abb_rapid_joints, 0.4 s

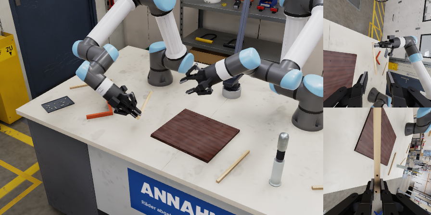R joints -7 23 96 92 46 -40, 615 -186 167, -24 73 -64, -26 59 76, 12. L joints 10 3 118 152 39 36, 518 13 309, 18 -82 -54, 9 -54 84, 42. Camera 1658 631 1026, -71 -46 -54, -54 84 -2
T_ROB_R: MoveAbsJ [-7.1,23.0,95.6,91.8,46.3,-39.7], vmax, fine, tool0;
T_ROB_R: g_MoveTo 11.7;
T_ROB_L: MoveAbsJ [10.1,2.8,117.9,151.6,39.5,35.7], vmax, fine, tool0;
T_ROB_L: g_MoveTo 42.1;

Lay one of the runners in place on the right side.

T_ROB_R: MoveAbsJ [-9.0,27.7,90.0,69.3,33.8,-56.0], vmax, fine, tool0;
T_ROB_R: g_MoveTo 1.1;
T_ROB_L: MoveAbsJ [16.2,18.4,121.3,197.1,35.3,61.9], vmax, fine, tool0;
